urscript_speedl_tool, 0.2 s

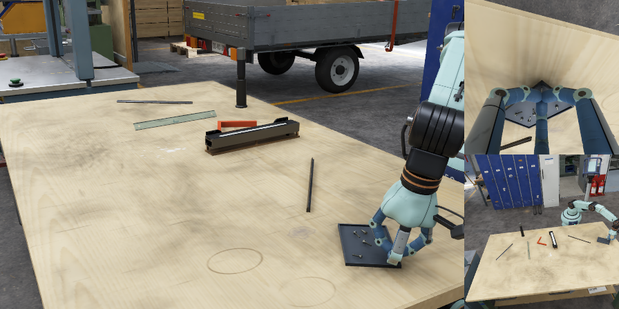R 278 473 767, -14 98 15, -98 -11 -16, 0, tips 0 -8 132, 6 4 132, -7 4 131. Base. Camera 489, 0 34 94, 100 1 0

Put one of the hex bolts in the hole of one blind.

speedl(in_tool([0.016, -0.009, -0.010, 0.06, 0.12, -0.01]), a=5)
rq_move(255)
set_thumb([0.000, 0.000, 0.000])
set_index([0.000, 0.000, 0.000])
set_middle([0.000, 0.000, 0.000])
set_base([0.000, 0.000, 0.00])
